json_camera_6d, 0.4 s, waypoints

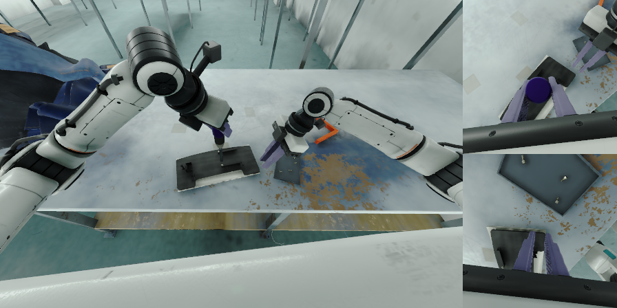R 123 28 563, -35 60 72, 16 79 -59, 20. L -30 -72 445, 26 17 95, 86 42 -31, 37. Base. Head -6 54. Camera 528, 0 -59 -81
{"right": {"position": [0.123, 0.028, 0.563], "rotation": [0.925, 0.090, 0.369, 0.157, 0.794, -0.587], "gripper": 0.020}, "left": {"position": [-0.030, -0.072, 0.445], "rotation": [0.449, -0.893, 0.038, 0.856, 0.417, -0.306], "gripper": 0.037}, "base": [0.000, 0.000, 0.000], "head": [-0.105, 0.942]}

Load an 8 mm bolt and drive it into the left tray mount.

{"right": {"position": [0.198, 0.045, 0.566], "rotation": [0.994, -0.071, 0.083, 0.106, 0.802, -0.587], "gripper": 0.013}, "left": {"position": [-0.030, -0.072, 0.444], "rotation": [0.448, -0.893, 0.040, 0.857, 0.416, -0.305], "gripper": 0.001}, "base": [0.000, 0.000, 0.000], "head": [-0.105, 0.942]}
